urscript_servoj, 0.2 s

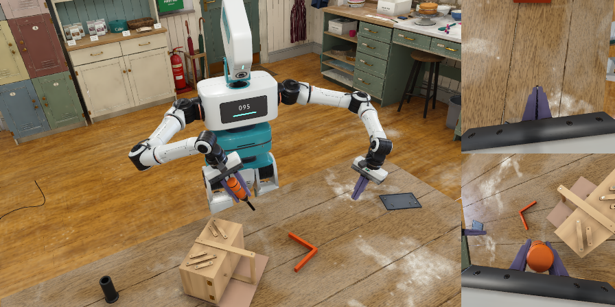R joints 78 42 -61 101 -86 90 -118, 484 -115 1022, 8 39 -92, -7 -91 -40, 37. L joints 62 68 -71 87 -84 84 -45, 434 385 838, -10 -25 -96, -86 -47 21, 2. Torso joints 361. Base. Camera 1455 -338 1854, -82 16 -55, 25 97 -8
servoj([1.3690, 0.7309, -1.0620, 1.7583, -1.5035, 1.5794, -2.0534]) # right
rq_move(182) # right
servoj([1.0903, 1.1937, -1.2459, 1.5177, -1.4600, 1.4579, -0.7783]) # left
rq_move(251) # left
set_torso([0.361])
set_base([0.000, 0.000, 0.0000])

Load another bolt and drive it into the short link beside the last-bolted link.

servoj([1.3001, 0.6629, -1.0488, 1.6721, -1.4611, 1.4897, -1.9862]) # right
rq_move(254) # right
servoj([1.0844, 1.1426, -1.2255, 1.5679, -1.4121, 1.4605, -0.7434]) # left
rq_move(255) # left
set_base([0.000, 0.000, 0.0003])
